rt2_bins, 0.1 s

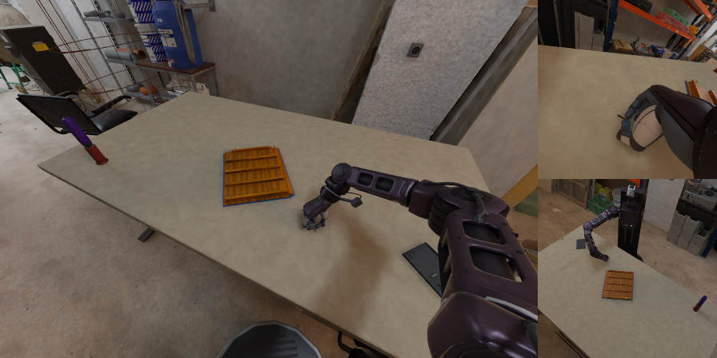R 423 -185 -3, -30 -4 -95, -15 99 1, 0, tips 15 30 88, 16 48 90, 5 37 59, -9 33 53, -18 33 48. Base. Head -5 45. Camera 132 -10 545, 70 -6 -71, -9 -100 0

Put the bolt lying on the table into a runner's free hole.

0 128 128 128 128 128 128 255 128 128 128 128 127 128 128 128 128 128 128 128 128 128 128 128 128 128 128 128
